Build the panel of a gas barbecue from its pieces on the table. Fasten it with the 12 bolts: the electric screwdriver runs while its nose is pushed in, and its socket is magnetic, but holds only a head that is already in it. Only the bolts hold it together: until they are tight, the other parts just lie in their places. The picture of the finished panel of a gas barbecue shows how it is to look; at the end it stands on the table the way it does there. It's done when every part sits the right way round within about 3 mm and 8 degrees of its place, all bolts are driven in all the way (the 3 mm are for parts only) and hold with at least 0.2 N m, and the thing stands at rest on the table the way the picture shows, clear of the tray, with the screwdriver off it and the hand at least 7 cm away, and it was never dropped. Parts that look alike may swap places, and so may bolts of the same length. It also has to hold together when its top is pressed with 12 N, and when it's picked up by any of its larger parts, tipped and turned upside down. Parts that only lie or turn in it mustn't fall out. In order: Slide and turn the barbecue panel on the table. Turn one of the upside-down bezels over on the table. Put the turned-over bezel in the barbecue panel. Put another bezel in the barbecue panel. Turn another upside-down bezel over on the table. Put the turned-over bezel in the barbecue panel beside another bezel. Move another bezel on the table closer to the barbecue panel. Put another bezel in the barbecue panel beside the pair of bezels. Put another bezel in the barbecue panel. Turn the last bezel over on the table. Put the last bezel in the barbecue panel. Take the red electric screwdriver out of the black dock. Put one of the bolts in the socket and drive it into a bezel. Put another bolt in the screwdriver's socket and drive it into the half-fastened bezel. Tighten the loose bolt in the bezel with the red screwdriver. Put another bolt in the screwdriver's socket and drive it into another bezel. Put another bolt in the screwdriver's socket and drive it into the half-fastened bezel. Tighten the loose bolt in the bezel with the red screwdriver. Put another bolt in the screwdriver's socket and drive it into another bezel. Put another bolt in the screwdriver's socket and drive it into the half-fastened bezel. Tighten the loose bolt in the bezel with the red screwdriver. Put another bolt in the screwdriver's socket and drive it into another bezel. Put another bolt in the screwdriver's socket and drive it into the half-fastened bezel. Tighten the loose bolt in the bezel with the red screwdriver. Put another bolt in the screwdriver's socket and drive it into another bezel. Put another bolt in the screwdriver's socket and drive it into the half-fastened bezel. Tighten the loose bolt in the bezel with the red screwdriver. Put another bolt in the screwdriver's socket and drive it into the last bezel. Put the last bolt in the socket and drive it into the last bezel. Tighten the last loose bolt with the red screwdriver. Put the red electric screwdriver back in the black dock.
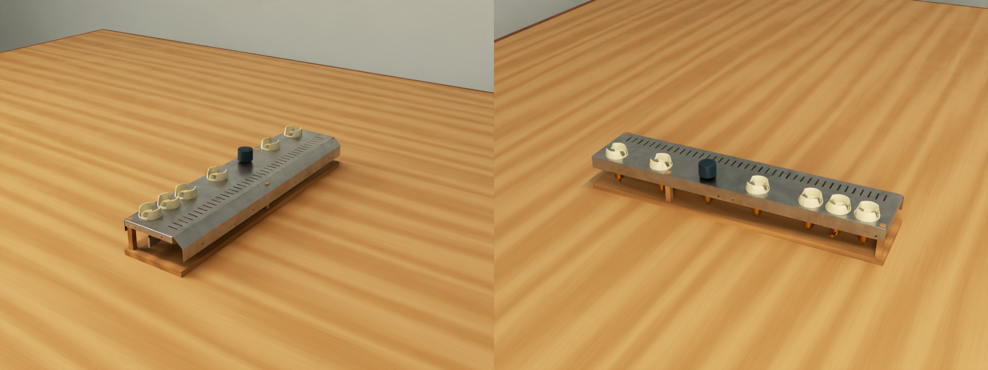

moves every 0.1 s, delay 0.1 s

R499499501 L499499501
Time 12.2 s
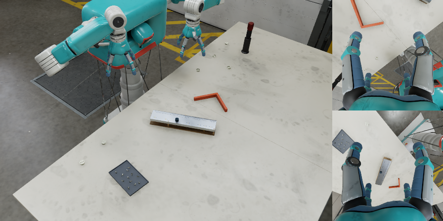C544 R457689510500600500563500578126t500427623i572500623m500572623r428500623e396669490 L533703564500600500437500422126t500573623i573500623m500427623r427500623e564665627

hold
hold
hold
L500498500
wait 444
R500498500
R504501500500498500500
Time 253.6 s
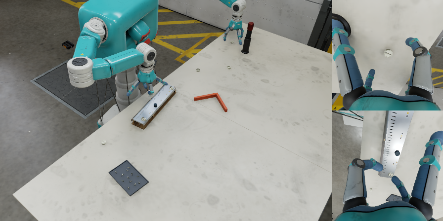C544 R482738527500600500542500409030t500478611i595500610m500522611r404500608e423678485 L611763689500600500405500468112t500563625i596500608m500437625r405500609e553689726

Lt500507498
Lm500498499
hold
hold
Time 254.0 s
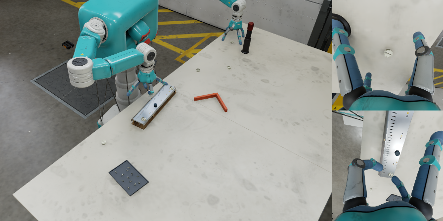C544 R482738527500600500542500409030t500478611i595500610m500522611r404500608e423678485 L611763689500600500405500468126t500573623i596500608m500428624r405500609e553689726

hold
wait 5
L499497500t500499500
L499492500500499500500
L500485500500498500500t500499500m500501500r499500499
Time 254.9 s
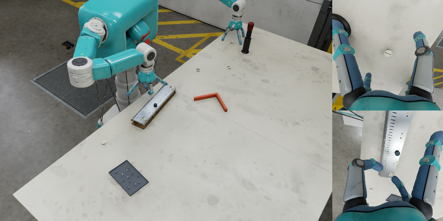C544 R482738527500600500542500409030t500478611i595500610m500522611r404500608e423678485 L611763688500600500405500468126t500573623i596500608m500428623r405500609e552689726

L499474501500497500500t500495502i499500501m500507503r500500499
L498463501500496500500t500491503i497500503m500514504r503500502
L499454501500495500500t500486503i494500505m500521504r504500504
L500449500500495500500t500489502i494500505m500517503r505500504
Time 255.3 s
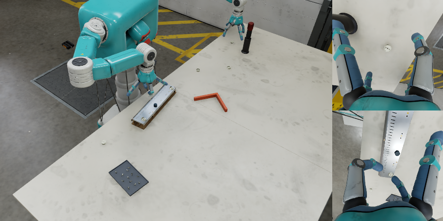C544 R482738527500600500542500409030t500478611i595500610m500522611r404500608e423678485 L611753689500600500407500464121t500568625i595500609m500434625r407500612e552684728

L500448499500494500500t500490501i494500504m500515501r504500503
L499448499500494500500t500495500i495500504m500507500r505500503
L499448500500494500500t500493499i494500504m500509498r504500503
L500449501500494500500t500497498i494500504m500502498r504500503
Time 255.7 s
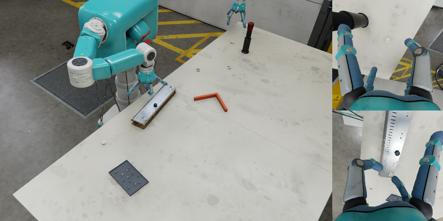C544 R482738527500600500542500409030t500478611i595500610m500522611r404500608e423678485 L611731688500600500410500456088t500554627i588500615m500453628r413500616e550676729

L500451501500493500500t500510497i509500492m500483496r489500492
L499455500500491500500t500505498m500488497
L498466500500485500500t500502498i509500493m500492497r493500495
L498478499500479500500t500492499i505500496m500498498r495500495
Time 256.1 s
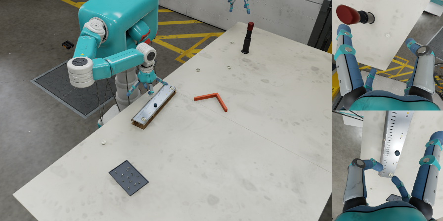C544 R482738527500600500542500409030t500478611i595500610m500522611r404500608e423678485 L611710689500600500416500446099t500558624i591500612m500446625r409500613e551670727

L498488499500474500500t500491499m500507499r497500497e500493498
L497494499500471500500t500489500m500511500
L497497499500470500500t500491500m500512500
L497499499500469500500m500512500
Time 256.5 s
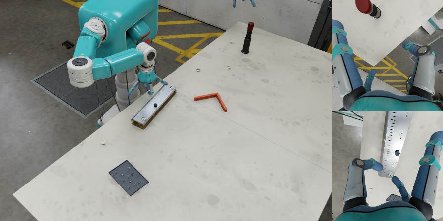C544 R482738527500600500542500409030t500478611i595500610m500522611r404500608e423678485 L610704688500600500441500419084t500548623i596500608m500450623r405500609e550667726

L497499499500469500500t500496500m500512500
L497498499500469500500t500495500m500512500
L497498499500469500500t500489500m500511500
L497499499500469500500t500488500m500505500
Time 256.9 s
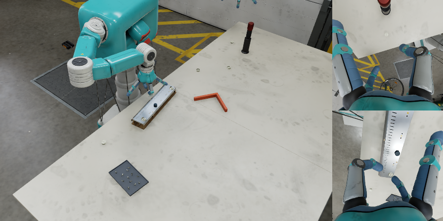C544 R482738527500600500542500409030t500478611i595500610m500522611r404500608e423678485 L609704687500600500484500401063t500540623i596500608m500464623r404500609e550667726

L497502499500470500500t500489500m500506500
L497506499500473500500t500495500m500505500
L497516499500478500500t500497500m500503500
L498528499500483500500t500495499i499500501m500507498r501500501
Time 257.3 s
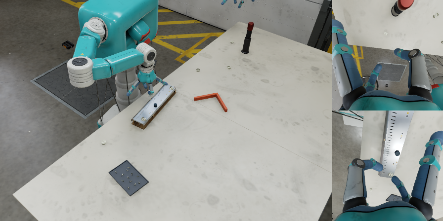C544 R482738527500600500542500409030t500478611i595500610m500522611r404500608e423678485 L608706687500600500529501404042t500528623i596500608m500472623r404500609e550668727

L499539500500488500500t500490497i495500504m500514495r504500503
L499546500500492500500t500485494m500521491r505500504
L498550501500494499500t500502501i501500499m500497502r498500499e499512504
L498551501500494499500m500490504
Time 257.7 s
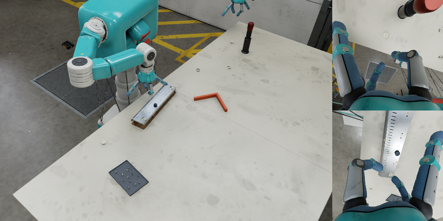C544 R482738527500600500542500409030t500478611i595500610m500522611r404500608e423678485 L608723686499600501547501412019t500517620i593500611m500485619r407500611e550673729

L499550501499494500500
L500549500499494500500
L500545501500495500500
L500537501500495499500
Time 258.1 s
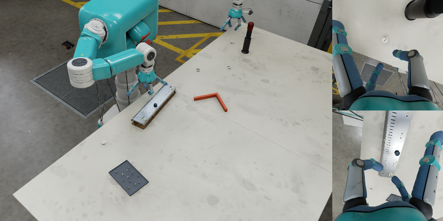C544 R482738527500600500542500409030t500478611i595500610m500522611r404500608e423679485 L607746686499600500555500417034t500524623i596500609m500476623r404500608e550679729

L499526501
L499516501500498500500
L500506500
L500500500
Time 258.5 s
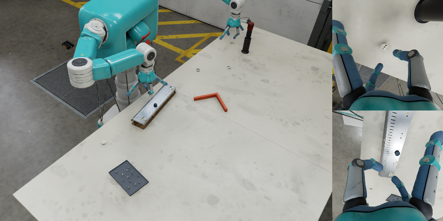C544 R482738527500600500542500409030t500478611i595500610m500522611r404500608e423679485 L607759687500600500560500420035t500524623i596500609m500476623r404500608e551685728

hold
hold
hold
hold
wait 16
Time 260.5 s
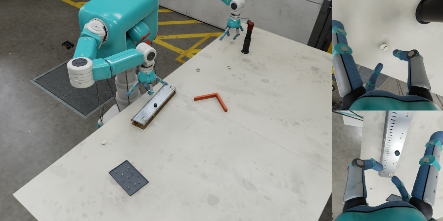C544 R482738527500600500542500409030t500478611i595500610m500522611r404500608e423679485 L608759687500600500560500420035t500524623i596500609m500476623r404500608e552685728

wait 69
L501501501499500499500
L502505502498500498500
L504511505496499497500
L505515506495499496500
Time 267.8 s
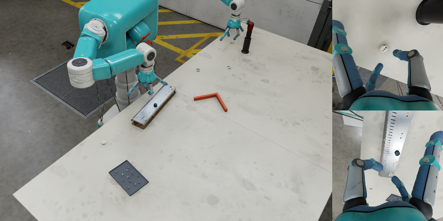C544 R482738527500600500542500409030t500478611i595500610m500522611r404500608e423679485 L608761687501600499560498420035t500524623i596500609m500476623r404500608e551686728

L504515505496500497500
L501513502
L500509500
L499505500
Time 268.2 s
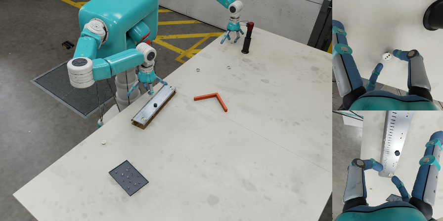C544 R482738527500600500542500409030t500478611i595500610m500522611r404500608e423679485 L610768689505600493560492421035t500524623i596500609m500476623r404500608e551689729

hold
L499499500
Lt500498500m500502500
Lt500495500m500504500
L500499500
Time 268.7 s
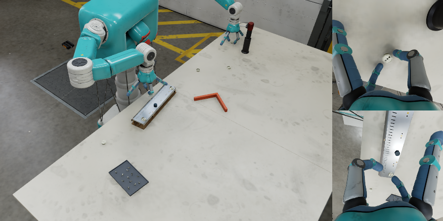C544 R482738527500600500542500409030t500478611i595500610m500522611r404500608e423679485 L610769689505600494560492420035t500524623i596500609m500476623r404500608e551690729

Lt500495500m500504500
Lt500496500m500504500
Lm500504500
Lm500501500
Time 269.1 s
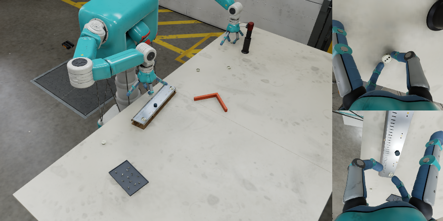C544 R482738527500600500542500409030t500478611i595500610m500522611r404500608e423679485 L610769689505600494560492420025t500518623i596500609m500479623r404500608e551690729

Lt500495498i497500502m500506498r503500502
Li496500504m500506498r505500504
Li495500504m500506498r505500504
Li495500504r505500504
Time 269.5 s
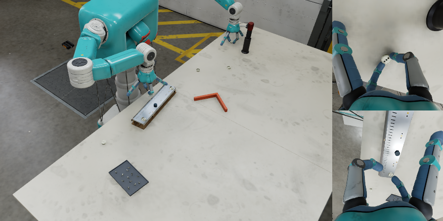C544 R482738527500600500542500409030t500478611i595500610m500522611r404500608e423679485 L610770688505600494560492420019t500515622i594500610m500483622r406500610e551690729

Lt500498499i495500504m500503499r505500504
Li494500504r505500504
Lr506500504
Lt500498500r504500502
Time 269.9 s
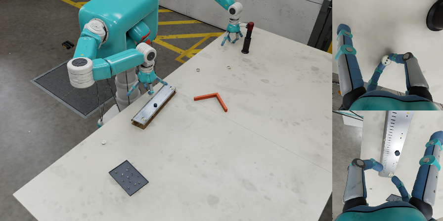C544 R482738527500600500542500409030t500478611i595500610m500522611r404500608e423679485 L610770688505600494560492420012t500512621i588500615m500487621r412500615e551690729

Li497500502
Lr502500501
Lm500502500
hold
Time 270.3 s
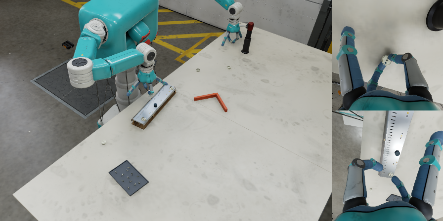C544 R482738527500600500542500409030t500478611i595500610m500522611r404500608e423679485 L610769688505600494560492420011t500511621i584500618m500487621r416500617e551690729

Lt500498499
Lm500502499
hold
L499498500502500501500t500497499m500504498r499500500
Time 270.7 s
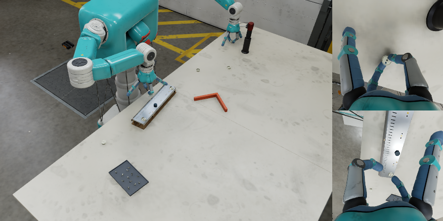C544 R482738527500600500542500409030t500478611i595500610m500522611r404500608e423679485 L610769688505600494560492420009t500511621i583500618m500488621r417500618e551690729

L500497500505500504500i501500499r498500499
L501496499508500506500i502500499m500503499
L501497499508500506500i503500498r498500499
L500497499508500506500t500498499i502500499m500502499
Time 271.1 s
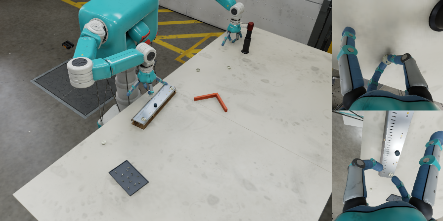C544 R482738527500600500542500409030t500478611i595500610m500522611r404500608e423679485 L610769688500600500560501420004t500509621i584500618m500491620r416500617e553690725

L500497500508500505500t500497499i499500500m500503499r501500500
L500496499506500504500t500497499i498500501m500505498r501500500
L500497499505500504500t500496499i497500502m500505498r502500501
Lt500496498i496500502m500506497r504500502
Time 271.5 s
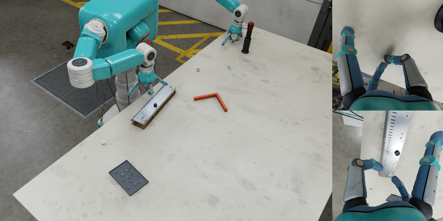C544 R482738527500600500542500409030t500478611i595500610m500522611r404500608e423679485 L610768688492599511560514421000t500506620i584500617m500493619r416500617e556692719

L499498500501500501500t500495498i495500502m500506497r505500503
Lt500495497i496500502m500507496r506500503
Lt500495497i496500502r505500503
Lt500495497
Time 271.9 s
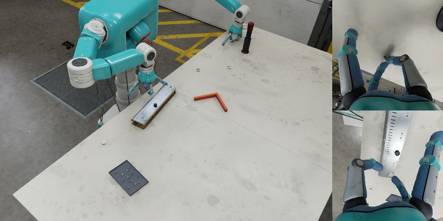C544 R482738527500600500542500409030t500478611i595500610m500522611r404500608e423679485 L610768688489598514559518421000t500505620i579500620m500495618r420500620e557692717

Lm500506497r503500501
Li498500501
hold
L500499500t500495497m500507496
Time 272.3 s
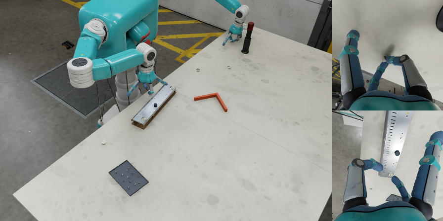C544 R482738527500600500542500409030t500478611i595500610m500522611r404500608e423679485 L610768688489598514559518421000t500504620i577500621m500495619r425500622e557692717

L501499499
L501500498t500494497
L501500498
L502499498499500499500
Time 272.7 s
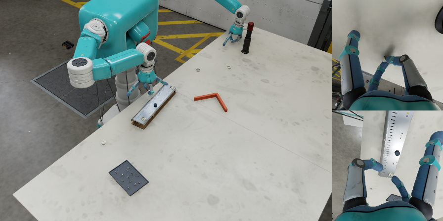C544 R482738527500600500542500409030t500478611i595500610m500522611r404500608e423679485 L611769688489598514559518422000t500504620i576500622m500496618r425500622e558693716

L502499497498500498500t500496498m500505498
L502499496496500497500t500499499m500502499
L502499496494500496500t500501500m500499500
L501498497494500495500t500502500m500498500
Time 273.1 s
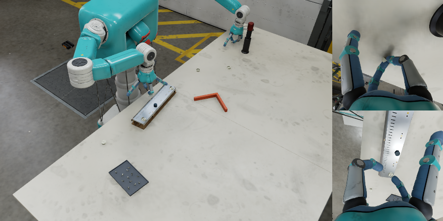C544 R482738527500600500542500409030t500478611i595500610m500522611r404500608e423679485 L612769686492599511560514421000t500505621i576500622m500495619r425500622e557693717

L501497498494500495500t500499499m500500499
L502497497495500496500t500500499m500499500
L502498498496500497500t500509500i505500498m500492501r495500498
Lt500514502i511500494m500486503r489500494
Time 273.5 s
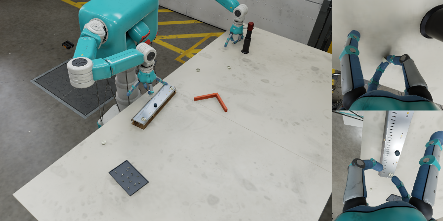C544 R482738527500600500542500409030t500478611i595500610m500522611r404500608e423679485 L613768685499600502560503420000t500506620i576500622m500494619r425500622e556692721

L500498499i512500493m500488503r485500491
L501498497t500506502i513500491m500492503r486500491
L503499496t500502501i510500492r489500493
L503500496i508500494
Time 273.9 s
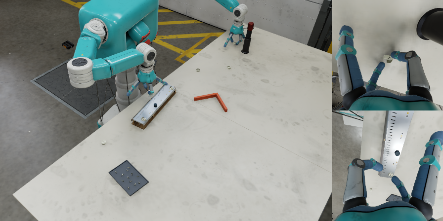C544 R482738527500600500542500409030t500478611i595500610m500522611r404500608e423679485 L613769684500600501560500420025t500519622i588500615m500481622r411500614e556692721

L503500496r497500497
L502499497
L501499497r497500497
L501499498r497500497
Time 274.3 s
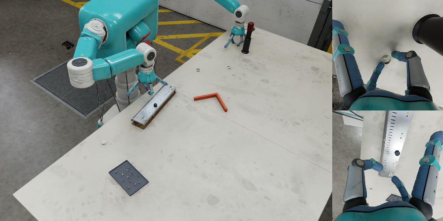C544 R482738527500600500542500409030t500478611i595500610m500522611r404500608e423679485 L615769682500600501560501420027t500520623i596500609m500480623r407500611e557693719

Lt500501500m500499500
L499497502
L498494503t500503500m500497500
L498488503
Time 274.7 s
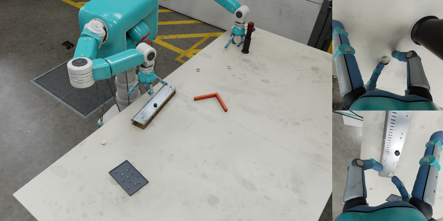C544 R482738527500600500542500409030t500478611i595500610m500522611r404500608e423679485 L615769681500600501560501420028t500521623i596500609m500480623r407500611e557693718

L498482501t500503500m500496500
L499482501
L500486501
L499493500
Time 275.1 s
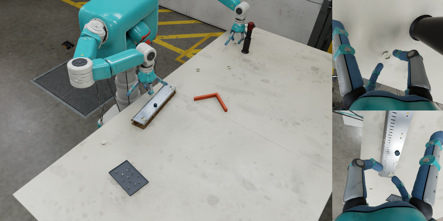C544 R482738527500600500542500409030t500478611i595500610m500522611r404500608e423679485 L615764682500600501560500420035t500524623i596500609m500476623r407500611e556690720

hold
hold
L500498501
hold
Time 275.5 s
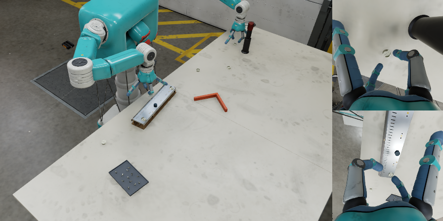C544 R482738527500600500542500409030t500478611i595500610m500522611r404500608e423679485 L615762682500600501560501420036t500525623i596500609m500475623r407500611e556690720

hold
hold
hold
hold
hold
L499498500
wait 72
Lt500504502m500496502
Lt500517504m500483504
Lt500531504m500466504
